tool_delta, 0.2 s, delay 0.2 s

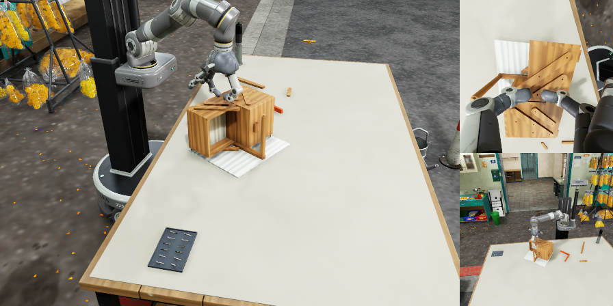R -29 634 1320, -4 100 2, -75 -4 66, 17, tips 0 -21 157, 30 125 157, 0 19 160, -30 124 157. Base. Camera 855, 0 55 84, 100 0 0

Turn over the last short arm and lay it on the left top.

R489494496503501443499t500500500i500500500m500500500r500499501 B500500500
